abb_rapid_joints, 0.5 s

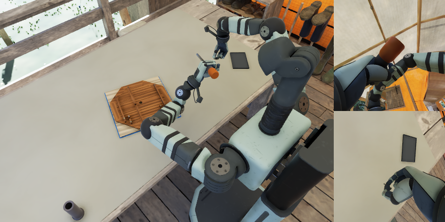R joints 140 15 -1 77 24 -64 59, 537 -313 134, -6 62 -78, -6 -79 -62, 0, tips 15 32 90, 16 43 92, 5 37 58, -8 35 52. L joints 88 13 65 90 -70 -23 -53, 381 -138 301, -46 -88 11, -26 2 -96, 0, tips 30 -53 86, 17 -31 58, 5 -30 57, -8 -29 51. Torso joints 580. Base. Camera -74 531 994, 48 -39 -79, -66 -75 -4
T_ROB_R: MoveAbsJ [139.8,14.9,-0.9,77.4,24.1,-64.0,59.0], vmax, fine, tool0;
T_ROB_R: g_MoveTo 0.0;
T_ROB_R: Set_thumb [14.9,32.3,90.5];
T_ROB_R: Set_index [15.9,43.1,91.6];
T_ROB_R: Set_middle [5.1,36.8,58.4];
T_ROB_R: Set_ring [-8.2,34.6,52.3];
T_ROB_L: MoveAbsJ [88.2,12.7,65.2,90.3,-69.9,-22.9,-52.6], vmax, fine, tool0;
T_ROB_L: g_MoveTo 0.0;
T_ROB_L: Set_thumb [29.7,-53.4,86.3];
T_ROB_L: Set_index [16.6,-30.6,57.7];
T_ROB_L: Set_middle [4.7,-30.2,57.0];
T_ROB_L: Set_ring [-8.1,-28.5,51.4];
Set_torso [580.1];
Set_base [0.0,0.0,0.0];

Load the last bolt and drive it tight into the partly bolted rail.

T_ROB_R: MoveAbsJ [139.1,16.8,8.3,74.2,28.4,-72.4,71.0], vmax, fine, tool0;
T_ROB_R: Set_thumb [14.9,34.3,89.5];
T_ROB_R: Set_index [16.2,42.0,90.7];
T_ROB_R: Set_middle [5.0,37.0,58.0];
T_ROB_R: Set_ring [-8.2,34.5,51.6];
T_ROB_L: MoveAbsJ [88.5,12.8,65.1,90.4,-69.7,-22.9,-52.5], vmax, fine, tool0;
T_ROB_L: g_MoveTo 0.6;
T_ROB_L: Set_thumb [28.4,-55.4,85.2];
T_ROB_L: Set_index [17.6,-37.8,46.9];
T_ROB_L: Set_middle [3.7,-39.2,48.0];
T_ROB_L: Set_ring [-8.8,-37.5,45.2];
